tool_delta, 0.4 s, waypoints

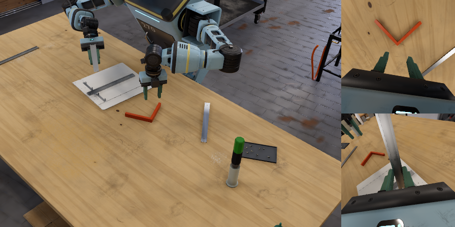R -330 1123 1733, 21 51 -83, -98 4 -22, 24. L -45 1124 1473, -2 100 2, 96 2 28, 50. Base. Camera 2036, 2 64 77, 100 -3 0

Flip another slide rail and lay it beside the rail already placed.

R467476495478468535476 L496503501498498500500
